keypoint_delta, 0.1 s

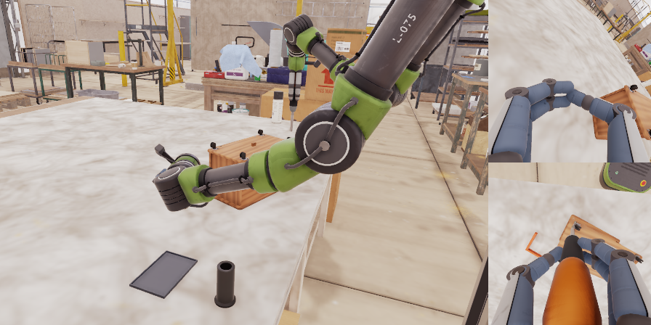R 190 212 1272, 3 100 3, -16 4 -99, 20, tips 0 -16 145, 12 20 147, -12 21 147. L -194 375 884, -48 42 77, 59 -49 64, 0, tips 0 4 129, 12 -3 130, -12 -5 131. Base. Camera 565, 1 35 94, 100 -4 0

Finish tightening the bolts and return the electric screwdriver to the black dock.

R512507492497500486502499515t500520490i500483494m500482494 L501500499499499500499499500t500500500i500501499m500501500 B500500500
